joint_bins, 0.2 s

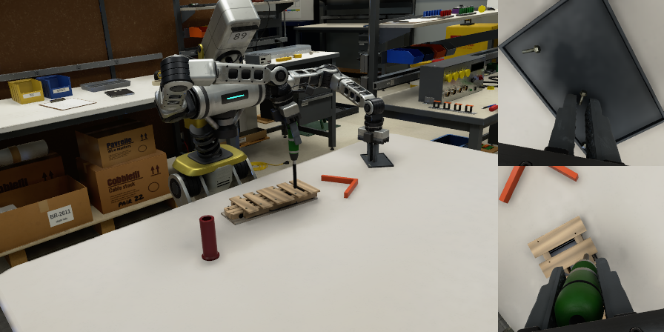R joints 121 24 -106 105 -65 66 10, 409 -3 983, 11 24 -97, 91 -42 0, 31. L joints 55 88 -72 102 85 -73 -72, 347 473 776, 0 0 -100, 100 8 0, 11. Torso joints 325. Base. Camera 1396 -961 1398, -74 58 -34, 63 77 -7

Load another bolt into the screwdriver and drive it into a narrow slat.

128 128 128 128 128 128 128 49 127 127 128 127 128 129 128 26 128 128 128 128
